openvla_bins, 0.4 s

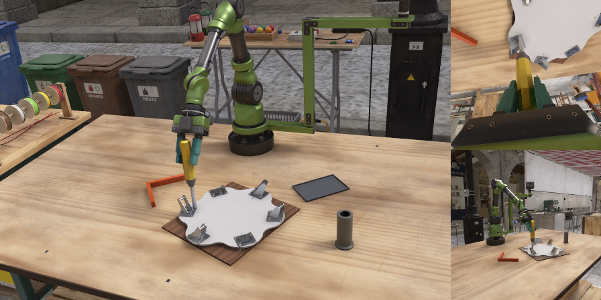R -108 28 1295, -12 99 -11, 93 7 -35, 34. Camera 783, -10 -89 -45

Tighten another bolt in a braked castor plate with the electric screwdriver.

125 115 125 128 128 128 1
